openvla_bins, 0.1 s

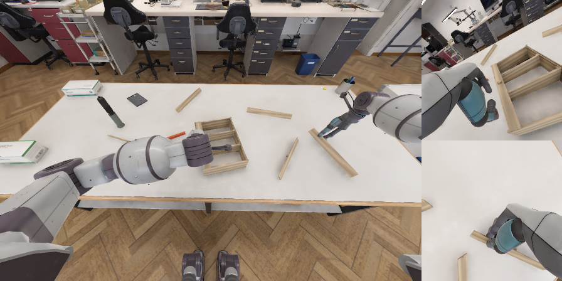R 649 -33 822, -62 61 50, 72 19 67, 0, tips 21 47 153, 31 66 155, 6 69 154. L -51 44 664, -1 53 85, 28 82 -50, 10, tips 24 -37 133, 26 -79 136, 9 -55 93. Base. Camera 713, 0 -59 -81

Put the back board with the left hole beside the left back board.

120 118 122 132 123 125 0 128 128 128 128 128 128 128 128 128 128 128 128 128 128 128 21 128 128 128 128 128 128 128 128 128 128 128 128
